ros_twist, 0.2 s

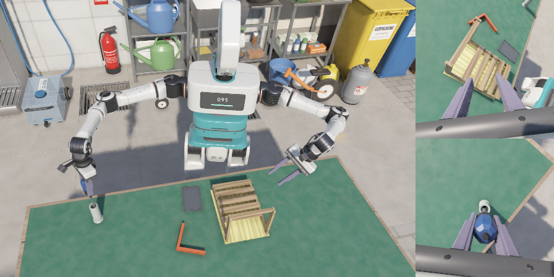R 509 -557 239, 7 -7 -99, -71 -71 0, 34. L 437 246 314, 3 -55 -84, -58 -69 43, 50. Base. Camera 1306 -53 1395, -71 0 -71, -5 100 4

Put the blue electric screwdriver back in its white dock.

right_twist: {linear: {x: 0.001, y: -0.009, z: -0.138}, angular: {x: 0.00, y: 0.00, z: 0.00}}
right_gripper: {position: 0.000}
left_twist: {linear: {x: 0.000, y: 0.000, z: 0.000}, angular: {x: 0.00, y: 0.00, z: 0.00}}
left_gripper: {position: 0.050}
cmd_vel: {linear: {x: 0.000, y: 0.000}, angular: {z: 0.00}}
